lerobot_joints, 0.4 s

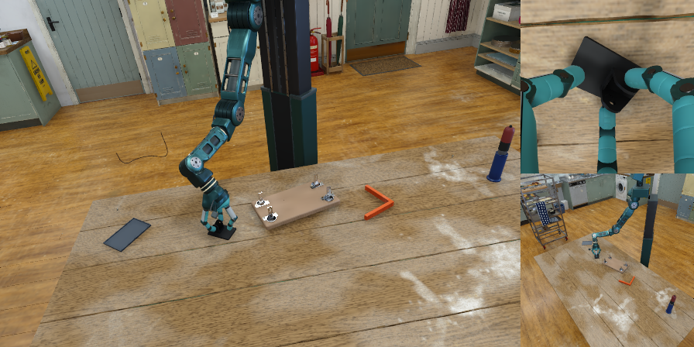R joints -16 27 55 39 -85 82, 486 183 38, 2 -2 -100, 32 -95 2, 44, tips 0 -34 152, 25 14 152, -25 14 151. Torso joints 755. Base. Camera 989 991 870, -55 -62 -56, -69 71 -11
{"j1.pos": -15.7, "j2.pos": 27.1, "j3.pos": 54.9, "j4.pos": 38.8, "j5.pos": -85.4, "j6.pos": 82.1, "grip.pos": 30, "thumb_x.pos": 0.0, "thumb_y.pos": -34.3, "thumb_z.pos": 152.4, "index_x.pos": 25.0, "index_y.pos": 14.4, "index_z.pos": 151.5, "middle_x.pos": -24.6, "middle_y.pos": 14.2, "middle_z.pos": 151.0, "t1.pos": 754.9, "forward.pos": 0.0, "left.pos": 0.0, "turn_left.pos": 0.0}

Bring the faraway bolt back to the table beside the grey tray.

{"j1.pos": -15.8, "j2.pos": 25.6, "j3.pos": 64.8, "j4.pos": 38.7, "j5.pos": -91.8, "j6.pos": 87.4, "grip.pos": 35, "thumb_x.pos": 0.0, "thumb_y.pos": -34.2, "thumb_z.pos": 152.4, "index_x.pos": 29.0, "index_y.pos": 16.9, "index_z.pos": 152.2, "middle_x.pos": -29.1, "middle_y.pos": 16.9, "middle_z.pos": 151.8, "t1.pos": 754.9, "forward.pos": 0.0, "left.pos": 0.0, "turn_left.pos": 0.0}
